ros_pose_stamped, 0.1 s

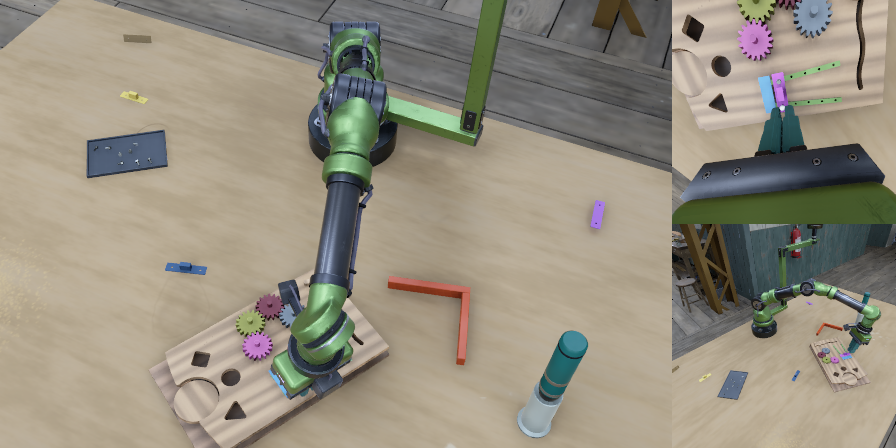R 528 161 60, -11 -19 -98, -86 50 0, 6. Camera 936 397 993, -57 -26 -78, -42 91 0
pose: {position: {x: 0.5275, y: 0.1608, z: 0.0602}, orientation: {x: 0.495, y: -0.862, z: 0.056, w: 0.096}}
gripper: {position: 0.0062}

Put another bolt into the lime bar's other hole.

pose: {position: {x: 0.5270, y: 0.1595, z: 0.0532}, orientation: {x: 0.495, y: -0.862, z: 0.056, w: 0.096}}
gripper: {position: 0.0002}
